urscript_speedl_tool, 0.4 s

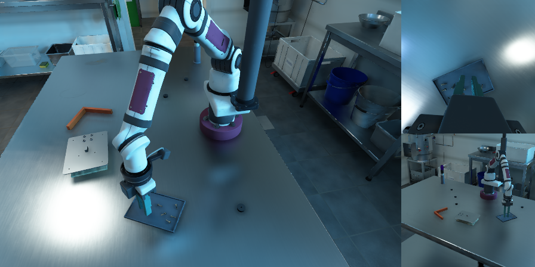R -151 556 299, -5 100 -4, -70 0 71, 16. Camera 588, 0 68 73, 100 0 0

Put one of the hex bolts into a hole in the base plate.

speedl(in_tool([-0.003, -0.004, -0.006, 0.01, 0.00, -0.20]), a=5)
rq_move(205)
